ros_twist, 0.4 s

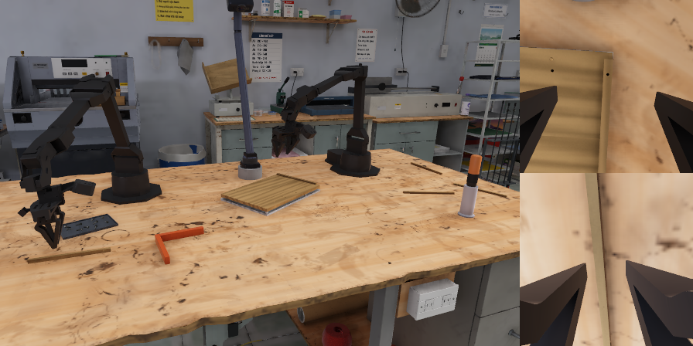R 477 -655 802, 10 9 -99, -100 1 -10, 25. L 107 101 878, -18 -11 -98, -49 87 -1, 62. Camera 1417 -471 1230, -90 33 -29, 34 94 1

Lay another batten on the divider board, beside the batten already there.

right_twist: {linear: {x: 0.016, y: -0.043, z: -0.060}, angular: {x: -0.23, y: 0.26, z: -0.02}}
right_gripper: {position: 0.025}
left_twist: {linear: {x: 0.000, y: 0.000, z: 0.001}, angular: {x: 0.00, y: 0.00, z: 0.00}}
left_gripper: {position: 0.062}
